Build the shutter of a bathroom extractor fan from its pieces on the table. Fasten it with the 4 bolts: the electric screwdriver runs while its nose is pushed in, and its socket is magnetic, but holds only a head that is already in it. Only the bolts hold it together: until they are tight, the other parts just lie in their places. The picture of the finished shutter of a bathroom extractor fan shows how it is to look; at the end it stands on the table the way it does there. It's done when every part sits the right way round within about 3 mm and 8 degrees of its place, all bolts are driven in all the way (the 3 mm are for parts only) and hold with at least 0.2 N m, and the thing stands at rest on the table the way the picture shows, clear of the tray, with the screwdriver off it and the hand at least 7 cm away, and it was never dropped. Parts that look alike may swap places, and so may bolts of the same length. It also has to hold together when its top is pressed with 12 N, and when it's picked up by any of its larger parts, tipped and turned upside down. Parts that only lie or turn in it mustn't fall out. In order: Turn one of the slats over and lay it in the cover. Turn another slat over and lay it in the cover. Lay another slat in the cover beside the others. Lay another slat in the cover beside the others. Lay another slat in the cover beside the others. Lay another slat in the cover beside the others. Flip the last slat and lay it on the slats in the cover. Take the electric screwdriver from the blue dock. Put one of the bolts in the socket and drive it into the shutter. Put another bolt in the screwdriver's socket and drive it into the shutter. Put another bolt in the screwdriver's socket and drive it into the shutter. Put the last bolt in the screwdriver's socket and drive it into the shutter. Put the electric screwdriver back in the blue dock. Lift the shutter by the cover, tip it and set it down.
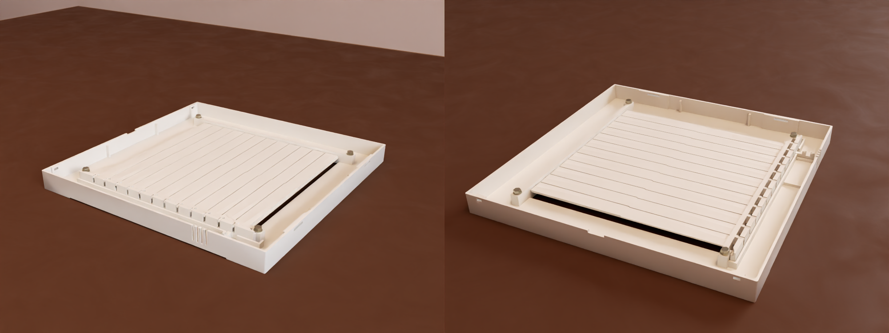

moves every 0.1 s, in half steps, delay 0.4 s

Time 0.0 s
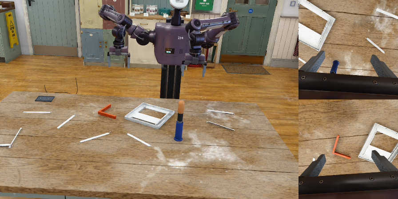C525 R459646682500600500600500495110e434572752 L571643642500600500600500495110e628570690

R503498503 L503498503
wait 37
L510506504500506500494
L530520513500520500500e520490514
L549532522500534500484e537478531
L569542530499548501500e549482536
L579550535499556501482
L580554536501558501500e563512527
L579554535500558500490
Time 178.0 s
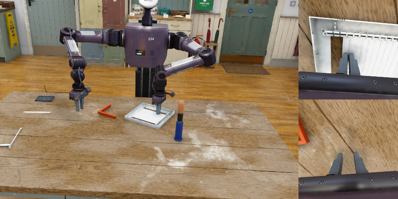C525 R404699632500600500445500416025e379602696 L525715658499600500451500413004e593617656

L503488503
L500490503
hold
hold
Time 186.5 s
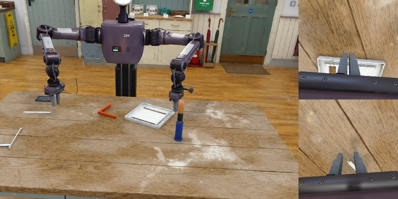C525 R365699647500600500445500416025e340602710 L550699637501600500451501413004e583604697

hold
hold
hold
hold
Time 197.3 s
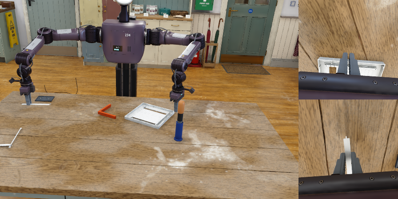C525 R320702655499600500496500600012e334609724 L550699637500600500451501413004e583604697

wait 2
B500502500
B500512500
B500527500
B500540500
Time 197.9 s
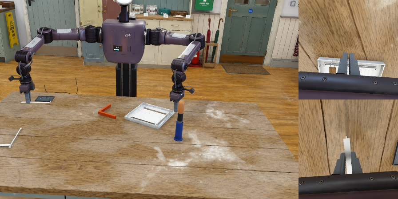C525 R320700655499600500496500600012e334608724 L550699637500600500451501413004e583604697

B500550500
B500555500
B500555500
B500549500
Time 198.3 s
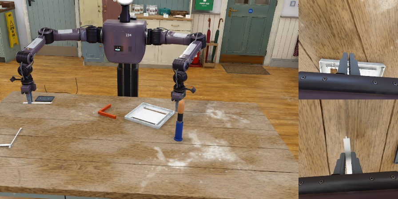C525 R324701655500600500496500600012e340608724 L554698636501600500451501413004e589604697

B500539500
B500526500
B500511500
hold
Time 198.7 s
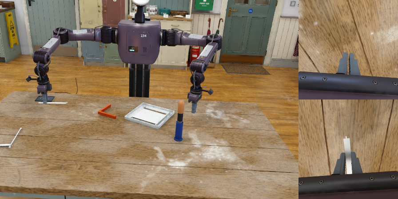C525 R349699654499600500496500600012e363608723 L580699635500600501451500413004e612604696

hold
hold
hold
hold
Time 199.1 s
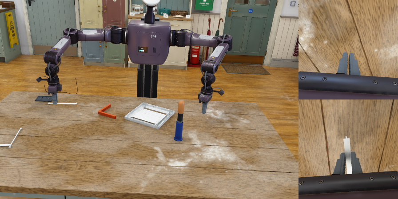C525 R362699653499600500496500600012e376608722 L593699635500600500451500413004e625604695

hold
hold
hold
hold
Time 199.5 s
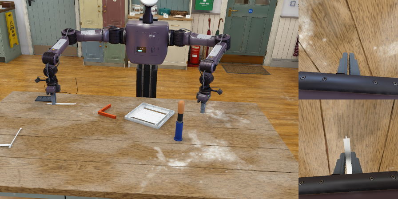C525 R360700653500600500496500600012e375608722 L591699635501600500451501413004e624604695

hold
hold
R504498501
R528498506500502500500
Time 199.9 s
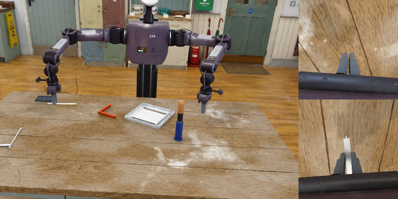C525 R361700653499600500496500600012e375608722 L591699635500600500451501413004e624604695

R559498509500506500500
R583500513499510501500
R600500514499510501500
R606500514499510499500
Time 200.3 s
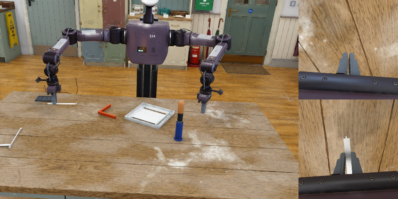C525 R362700653499600500496500600012e375608722 L591699635500600500451501413004e624604695

R607500515499512499500
R605500515499512499500
R605500515500510500500
R605500515500510500500e509496463
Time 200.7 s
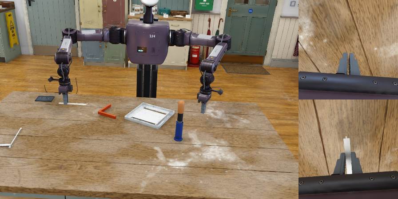C525 R381700656498600499503501600012e374609726 L591699635500600500451501413004e624604695

R605500515499512499500
R605502515499512499500
R605502515500510500500
R605500515500510500500e527500431
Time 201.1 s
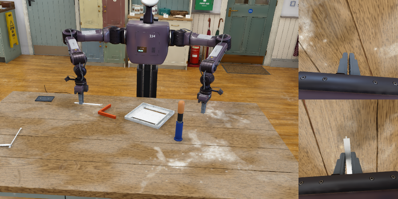C525 R404701659498600499512502599012e375610724 L591699635500600500451501413004e624604695

R605500515499512499500 Le499506499
R603502514499512499500e545492420
R603502514500512500500e557470410 Le497504497
R603500514500512500500e569474410
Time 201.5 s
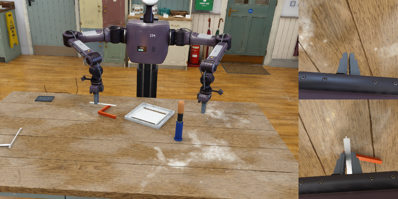C525 R428701662498600498520502598012e378610713 L591699635500600500451501413004e624603695

R605500518500512500500e577482416
R605496515499512499500e584484420
R605500515499510499500e591488427 Le496496493
R605504515499510499500e601488434
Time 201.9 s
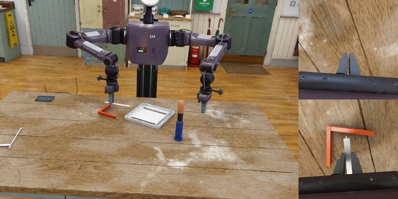C525 R451702664497600497529504596012e388607696 L591699635500600500451501413004e624604695

R605500515499512499500
R606498516499512499500e608498456
R602502518499510499500e613488464
R595506514497510500500 Le499504496
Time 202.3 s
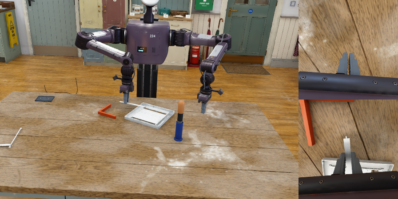C525 R475702667497600497537504593012e407604678 L591699635500600500451501413004e624603695

R588518512499510499500
R561534510499508499500e567528493
R528542503 Le496500496
R507532501
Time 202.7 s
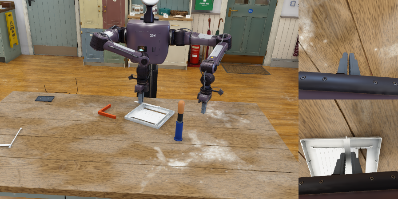C525 R498702670497600496545505589012e431602668 L592699634500600500451500413004e624603695

hold
hold
hold
hold
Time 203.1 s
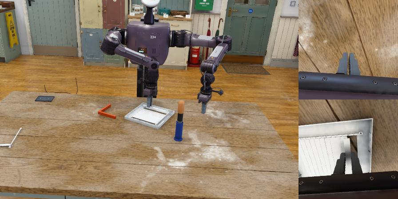C525 R510710672497600495549506587012e446607666 L592699635500600500451500413004e624605695

hold
hold
hold
hold
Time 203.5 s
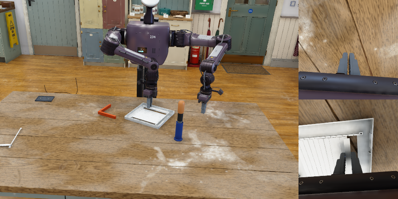C525 R510711672497600495549506587012e447608666 L591699635500600500451500413004e624604695

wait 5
R499506504
R500512506
R501514504501498501500
R500514503
R499512504
R499508504
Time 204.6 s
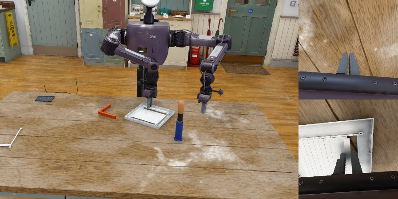C525 R510711672497600495549506587012e447609666 L591699635500600500451501413004e624604695

R497504503
hold
hold
hold
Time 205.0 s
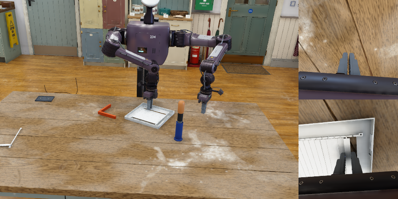C525 R510715672496600496548506587012e448611666 L592699635500600500451501413004e624604695

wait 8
R500500503500500500514
R500500503500500500510
hold
hold
R499498501
